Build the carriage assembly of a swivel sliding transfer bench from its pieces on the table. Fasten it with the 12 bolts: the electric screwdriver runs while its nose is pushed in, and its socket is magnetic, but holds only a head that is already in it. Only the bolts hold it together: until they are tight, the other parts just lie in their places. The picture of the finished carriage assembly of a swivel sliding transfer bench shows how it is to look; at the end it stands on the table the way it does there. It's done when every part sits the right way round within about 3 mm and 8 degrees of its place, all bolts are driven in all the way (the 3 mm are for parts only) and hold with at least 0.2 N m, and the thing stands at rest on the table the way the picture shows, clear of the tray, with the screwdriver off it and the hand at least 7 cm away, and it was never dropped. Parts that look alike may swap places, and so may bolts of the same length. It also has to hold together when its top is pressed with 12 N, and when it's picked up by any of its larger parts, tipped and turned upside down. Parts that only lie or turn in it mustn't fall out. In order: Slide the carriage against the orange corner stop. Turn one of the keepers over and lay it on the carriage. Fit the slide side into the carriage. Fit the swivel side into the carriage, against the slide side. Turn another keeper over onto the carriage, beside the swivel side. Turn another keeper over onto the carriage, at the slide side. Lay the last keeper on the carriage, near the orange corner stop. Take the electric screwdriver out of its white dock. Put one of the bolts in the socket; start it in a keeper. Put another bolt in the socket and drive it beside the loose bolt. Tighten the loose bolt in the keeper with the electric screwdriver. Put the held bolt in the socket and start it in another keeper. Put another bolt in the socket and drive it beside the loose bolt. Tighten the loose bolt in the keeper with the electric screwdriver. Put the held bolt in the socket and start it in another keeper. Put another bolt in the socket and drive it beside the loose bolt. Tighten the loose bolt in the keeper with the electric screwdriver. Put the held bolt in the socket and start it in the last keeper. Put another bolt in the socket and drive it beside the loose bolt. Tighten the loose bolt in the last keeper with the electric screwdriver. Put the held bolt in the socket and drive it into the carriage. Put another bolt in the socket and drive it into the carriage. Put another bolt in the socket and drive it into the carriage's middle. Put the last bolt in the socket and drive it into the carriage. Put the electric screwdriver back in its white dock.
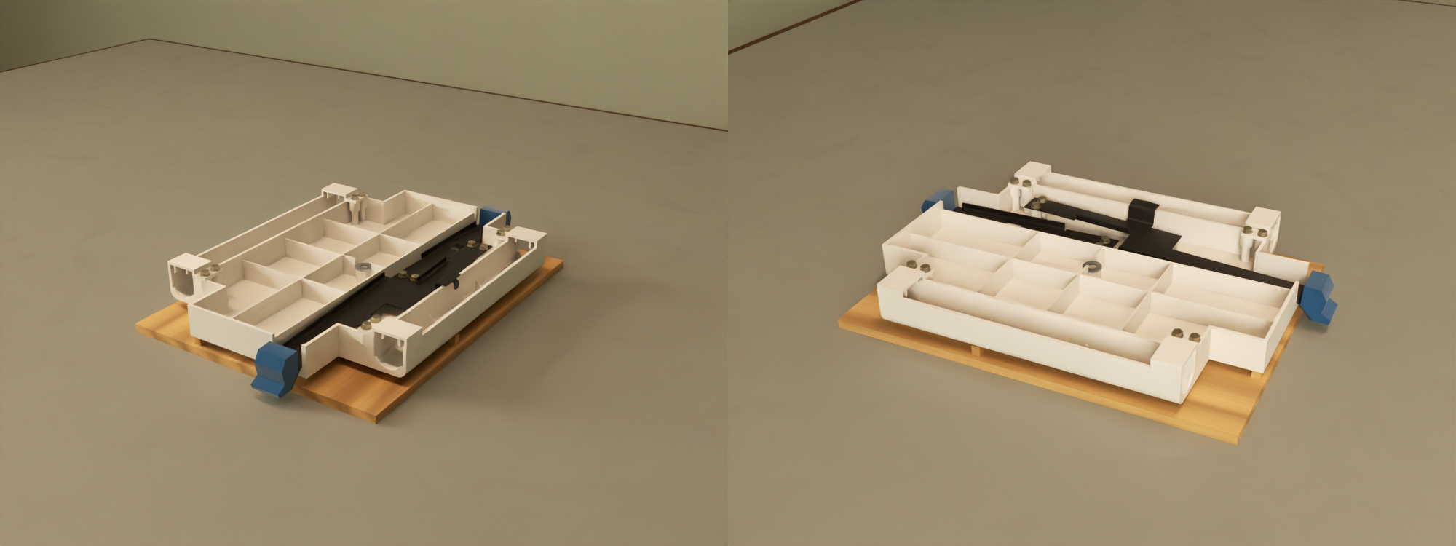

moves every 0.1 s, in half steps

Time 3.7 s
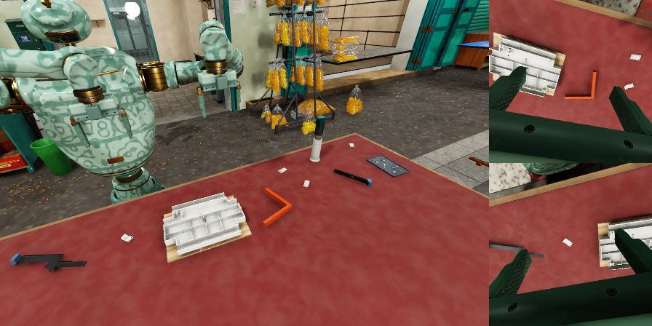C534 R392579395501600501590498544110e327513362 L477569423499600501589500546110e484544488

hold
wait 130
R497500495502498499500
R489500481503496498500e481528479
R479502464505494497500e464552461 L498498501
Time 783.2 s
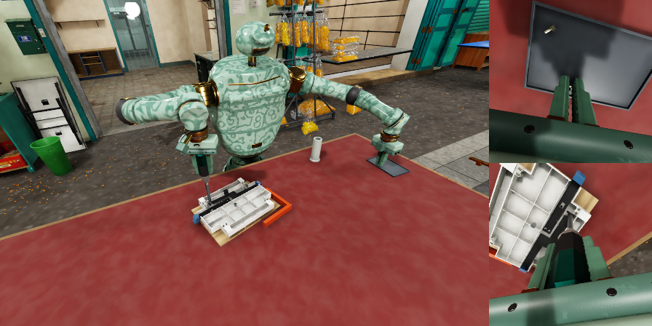C534 R460609394498600501400498507033e398564425 L646651454501600501542500409006e633591525

R502500503
hold
R499498503
hold
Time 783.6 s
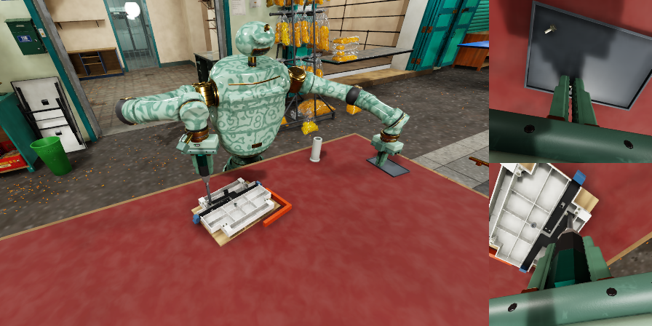C534 R461609394499600500400499507033e398565426 L646651454501600501542500409006e633591525

R497498502
hold
R499500498
Re503492498
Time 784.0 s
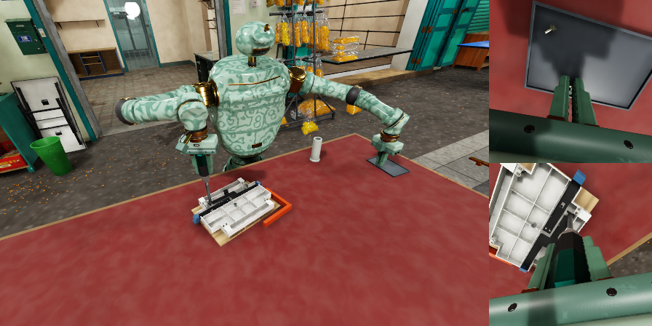C534 R460609394499600501400499507033e398565426 L646651454501600501542500409006e633591525

hold
hold
L500502500
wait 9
L500498500
L503496501
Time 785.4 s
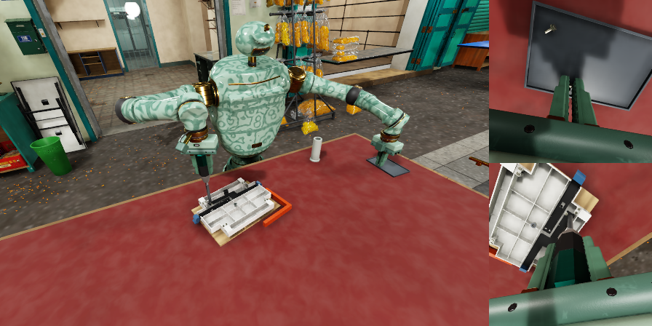C534 R460609394499600501400499507033e398564426 L646650454501600501542501409006e633591525

R500500500 L511494503
L516496504
L515500505
L509502504
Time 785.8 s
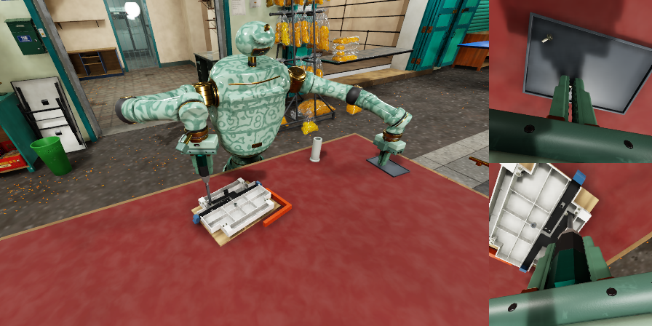C534 R460609394499600501400499507033e398564426 L649650454501600501542501409006e633591525

L504502502
L500502500500500500505
hold
hold
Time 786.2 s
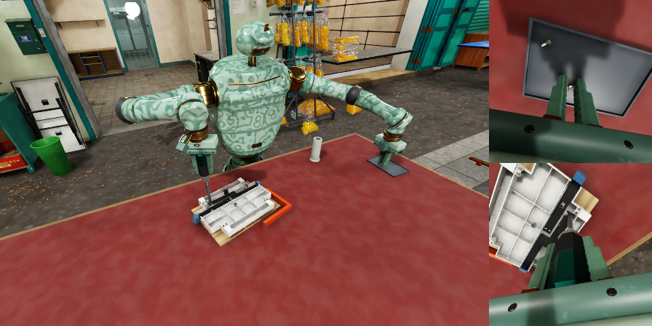C534 R460609394499600501400499507033e398564426 L650651455501600501542501409011e633591525

hold
L500500500
L498496501
L495490499
L489482497
L486476496
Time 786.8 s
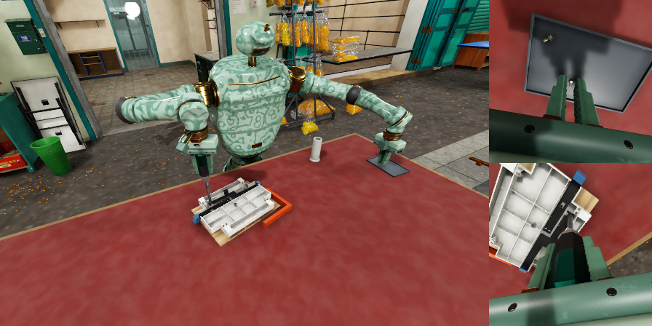C534 R460609394499600501400499507033e398564426 L648649454501600501542501409011e633590525

L488480495
L491488496
L496494498
hold
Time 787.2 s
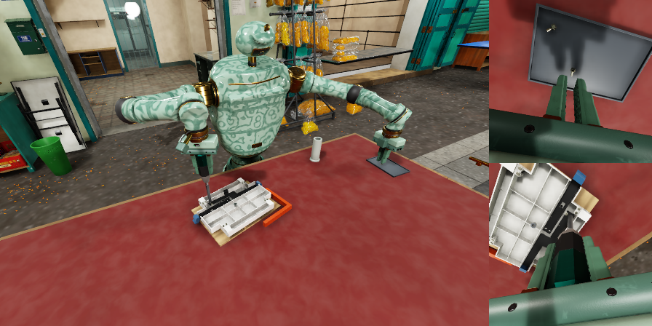C534 R460609394499600501400499507033e398564426 L646646453501600501542501409011e633589524

hold
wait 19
L498504501500502500500
L498510501
L498516501499504498500
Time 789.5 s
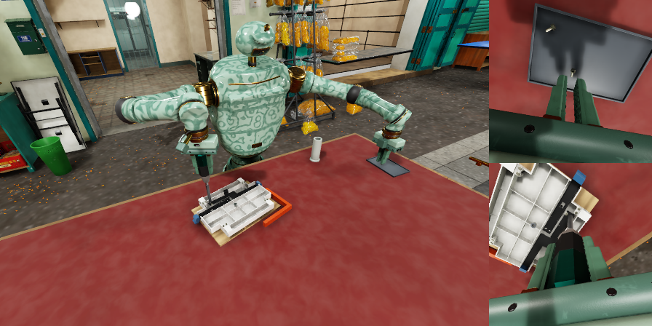C534 R460609394499600501400499507033e398564426 L646646453501600501541501409011e633590524

L499520503
L499516503500502500500
L498508501
hold
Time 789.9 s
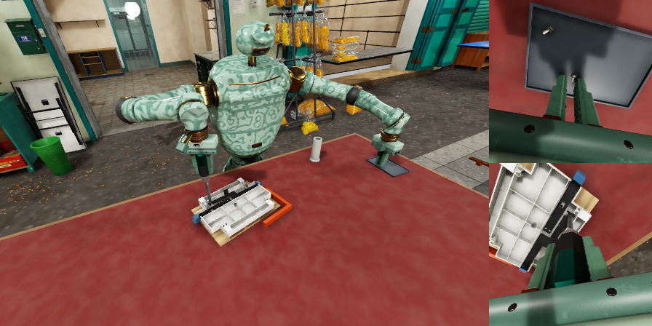C534 R460609394499600501400499507033e398564426 L646650454501600501540500408011e633591525

hold
hold
L500500500
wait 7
L500500500
hold
L499502498
hold
hold
L500502500500500500503
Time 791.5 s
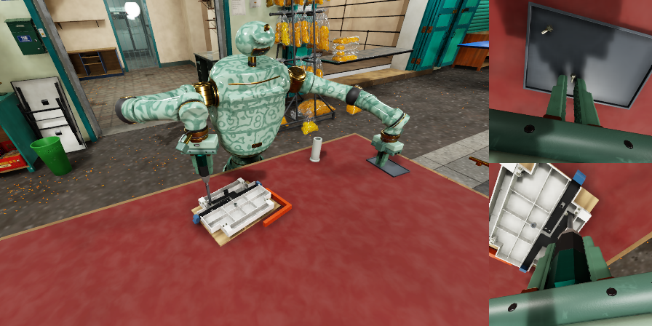C534 R460609394499600501400499507033e398564426 L646651453501600501540500408011e633591524

L500502500500500500503
L500504500500500500495
hold
hold
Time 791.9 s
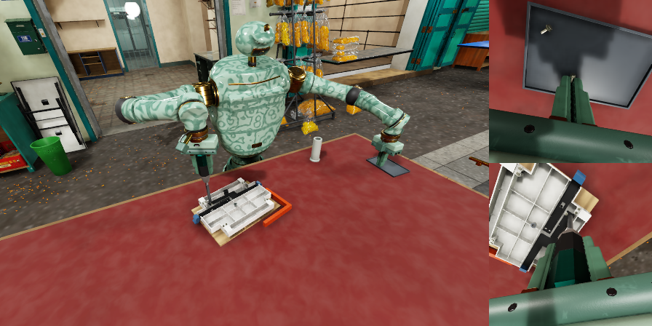C534 R460609394499600501400499507033e398564426 L646651453501600501540500408003e633592524

L498502501500500500495
hold
hold
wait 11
R500502500
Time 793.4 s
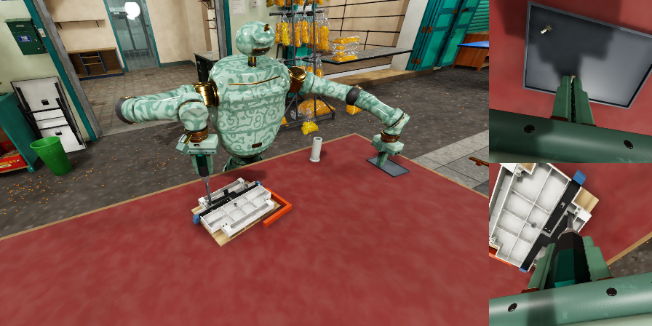C534 R460609394499600501400499507033e398564426 L646651453501600501540500408002e633592524

R500504500 L498500501
R499506498 L498496501
R497508499 L498484501
L497470499500498500500
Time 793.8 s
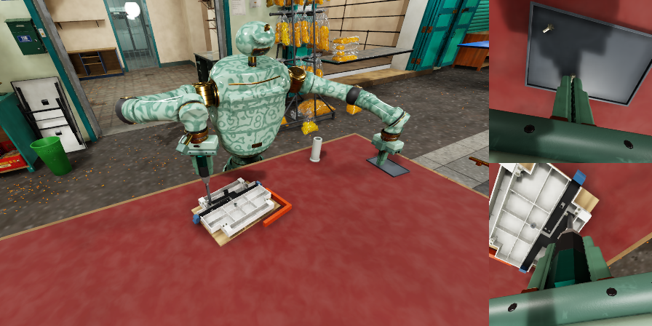C534 R460610394499600501400499507033e398564426 L646649453501600501540500408002e633591525

R498506501 L482464492499488503500
L461468483500478507500
L435476475500464512500
R499508498 L418484469501452513500
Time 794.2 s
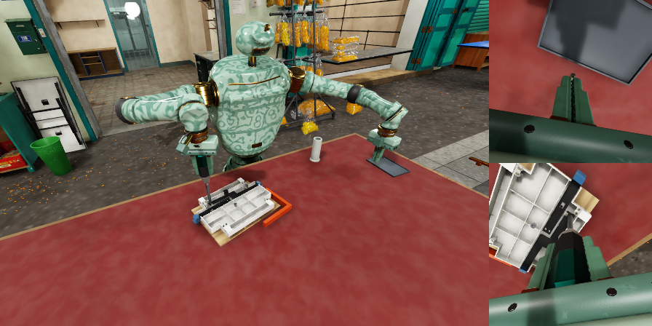C534 R460610394499600501400499507033e398564426 L635642449495600500559503419002e633589523

L410484464502446515500
L405484460503446517500
R498506501 L400482458506444518500
L398486459507444517500
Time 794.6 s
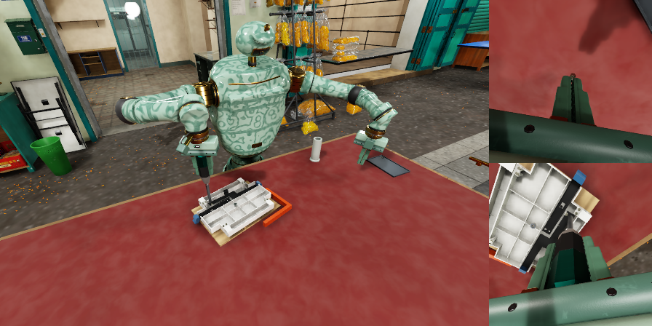C534 R460610394499600501400499507033e398564426 L614639440483599498586514451002e632588515

R497508499 L399488461507446517500
L398490459508446518500
L404490461510446517500
L407488463513446518500
